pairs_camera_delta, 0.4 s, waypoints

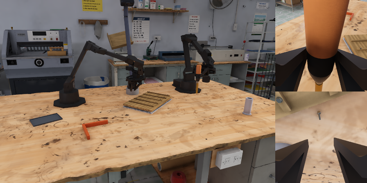R -35 -15 1390, -28 78 56, -75 18 -64, 30. L 391 -101 1282, -62 50 -60, -76 -18 62, 30. Camera 1230, 1 -96 -29

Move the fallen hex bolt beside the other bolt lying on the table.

R: position x=+1 y=+33 z=+10 rotation rx=+0.0 ry=-0.2 rz=-0.3 | L: position x=+0 y=+0 z=+0 rotation rx=+0.0 ry=+0.0 rz=+0.0 grip=-10
